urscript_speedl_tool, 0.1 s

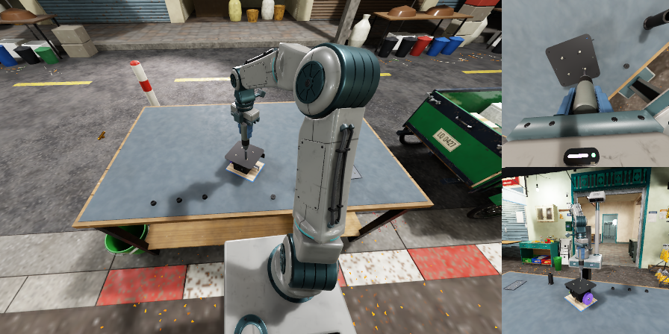R -23 468 559, 0 100 -1, 74 -1 -67, 36. Base. Camera 757, 0 78 62, 100 0 0

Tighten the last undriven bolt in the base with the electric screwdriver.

speedl(in_tool([0.020, -0.001, 0.007, 0.00, 0.00, 0.00]), a=5)
rq_move(195)
set_base([0.000, 0.000, 0.00])
